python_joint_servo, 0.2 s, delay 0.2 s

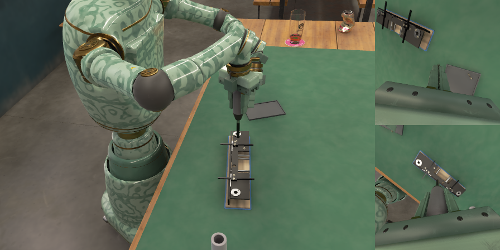R joints 111 41 -95 107 134 -109 41, 479 -175 236, 0 0 -100, 86 -50 0, 33. L joints 67 37 -72 100 100 -75 96, 488 68 74, 3 -52 -85, -32 80 -50, 2. Torso joints 278. Base. Camera 616 -1026 856, -26 74 -62, 96 27 -9
right.servo_j([1.933, 0.715, -1.658, 1.862, 2.331, -1.907, 0.714])
right.gripper.move(0.033)
left.servo_j([1.168, 0.651, -1.261, 1.753, 1.753, -1.313, 1.674])
left.gripper.move(0.002)
torso.move(0.278)
base.move(0.000, 0.000, 0.000)

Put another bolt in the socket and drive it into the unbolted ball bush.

right.servo_j([2.021, 0.461, -1.659, 1.754, 2.430, -1.896, 0.847])
right.gripper.move(0.001)
left.servo_j([0.972, 0.715, -1.114, 1.766, 1.903, -0.975, 1.799])
left.gripper.move(0.000)
